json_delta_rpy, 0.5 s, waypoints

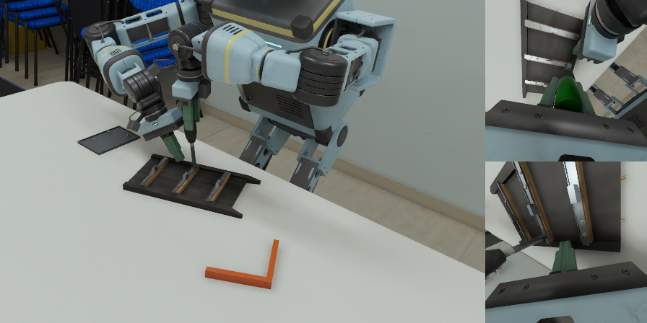R 408 -42 790, -16 51 -84, 28 -80 -54, 0. L 426 19 922, -12 -3 -99, -92 -37 12, 31. Base. Camera 1242 784 1461, -70 -51 -50, -63 77 8

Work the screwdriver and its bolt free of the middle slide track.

{"right": {"position": {"x": 0.0, "y": 0.2, "z": -18.9}, "rotation": {"roll": -1.1, "pitch": 0.2, "yaw": -0.1}}, "left": {"position": {"x": 13.7, "y": 5.5, "z": -3.3}, "rotation": {"roll": -1.5, "pitch": 2.4, "yaw": 0.2}, "grip": 0.00}, "base": {"forward": 0.0, "left": 0.1, "turn_left": 0.0}}
